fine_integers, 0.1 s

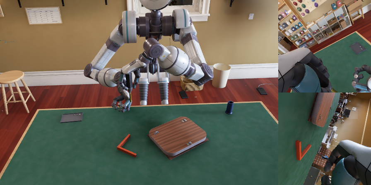R 614 -280 927, 77 -56 -31, 58 82 -4, 2, tips 24 42 133, 27 75 135, 9 54 93. L 676 -187 1136, 1 -4 -100, -19 98 -4, 23, tips 21 -38 153, 33 -81 154, 9 -81 154. Base. Camera 1793 -144 1795, -85 0 -53, 2 100 -3
61390,-28045,92749,5497,18309,-4583,221,2419,4180,13341,2696,7471,13525,887,5411,9275,67595,-18674,113552,-3052,31150,-606,2303,2092,-3751,15285,3342,-8076,15442,897,-8112,15426,0,0,0

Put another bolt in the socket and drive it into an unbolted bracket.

59559,-31417,91846,3693,20285,-6253,266,2418,4127,13366,2696,7475,13521,888,5416,9295,68707,-14105,113151,-2517,31287,-559,809,2392,-6351,14384,3199,-6705,15025,825,-6953,15000,3,3,1
